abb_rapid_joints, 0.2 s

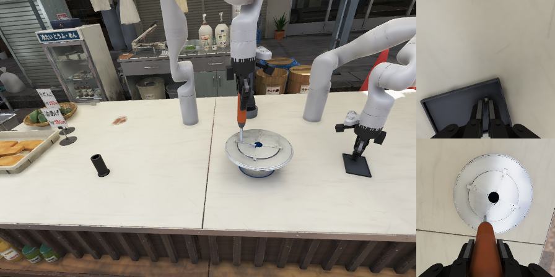R joints 18 21 -28 89 10 72 51, 406 -66 277, 1 0 -100, 99 13 1, 31. L joints -49 56 -64 124 70 53 64, 402 376 29, 0 0 -100, -83 56 0, 6. Camera 1041 -112 574, -81 -11 -58, -8 99 -8
T_ROB_R: MoveAbsJ [17.6,21.3,-27.9,88.9,10.5,72.0,50.5], vmax, fine, tool0;
T_ROB_R: g_MoveTo 31.4;
T_ROB_L: MoveAbsJ [-48.6,56.1,-64.0,123.9,70.4,52.5,63.6], vmax, fine, tool0;
T_ROB_L: g_MoveTo 6.0;

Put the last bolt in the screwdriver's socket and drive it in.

T_ROB_R: MoveAbsJ [17.5,21.3,-27.9,89.9,10.5,70.8,50.5], vmax, fine, tool0;
T_ROB_R: g_MoveTo 21.7;
T_ROB_L: MoveAbsJ [-48.5,56.1,-63.8,124.0,70.7,52.4,63.3], vmax, fine, tool0;
T_ROB_L: g_MoveTo 8.0;
